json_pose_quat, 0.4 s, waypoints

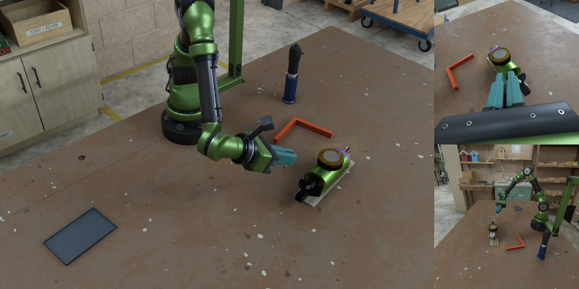R 397 3 153, 27 84 -47, 95 -31 0, 8. Camera 884 -635 871, -58 49 -65, 65 76 0
{"arm": {"position": [0.397, 0.003, 0.153], "rotation": [0.301, -0.693, -0.505, -0.416], "gripper": 0.008}}

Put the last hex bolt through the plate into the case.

{"arm": {"position": [0.397, 0.106, 0.155], "rotation": [0.350, -0.640, -0.471, -0.496], "gripper": 0.000}}
